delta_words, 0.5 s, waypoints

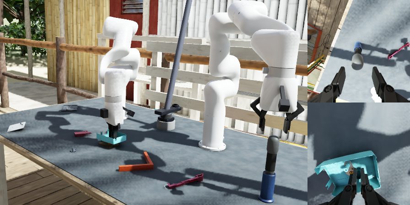R -166 456 1330, 1 100 0, 58 -1 -81, 8. L 380 265 909, 0 100 0, -98 0 20, 60. Camera 518, 1 22 97, 100 -4 0

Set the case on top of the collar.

R up 2 near 2 tipaway 1 tipleft 1 close 8 L away 1 tipaway 0
